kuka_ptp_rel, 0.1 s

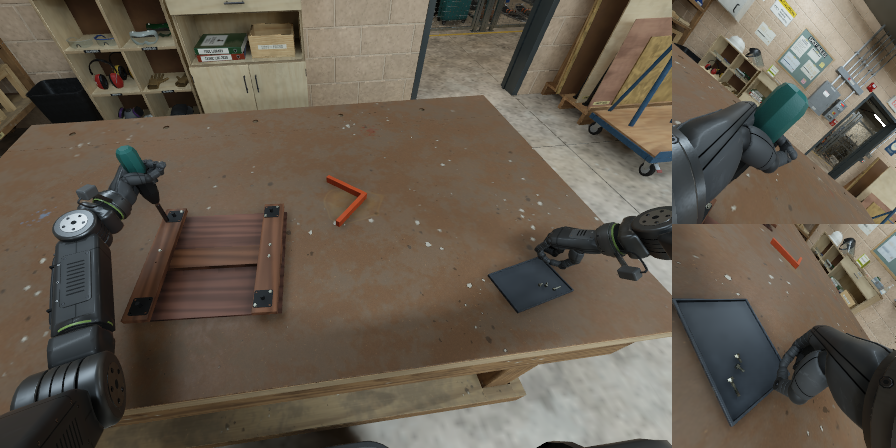R joints 76 80 -111 68 147 -42 -84, 448 -526 23, 0 0 -100, 78 63 0, 0, tips 14 33 90, 16 43 92, 6 37 58, -8 35 51, -18 34 46. L joints 33 18 11 61 94 -41 4, 700 296 184, 50 -87 -1, -86 -50 -9, 0, tips 12 -37 97, 18 -23 94, 6 -33 65, -8 -32 64, -19 -31 62. Torso joints 685. Base. Camera 128 -12 593, 65 -8 -75, -12 -99 0

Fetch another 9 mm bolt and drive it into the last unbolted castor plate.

R: PTP_REL {A1 0.25, A2 1.63, A3 -0.52, A4 3.29, A5 -1.92, A6 3.13, A7 3.59}
R: SET_thumb({thumb_x -0.1, thumb_y -1.8, thumb_z 0.0})
R: SET_index({index_x -0.1, index_y 2.4, index_z 0.0})
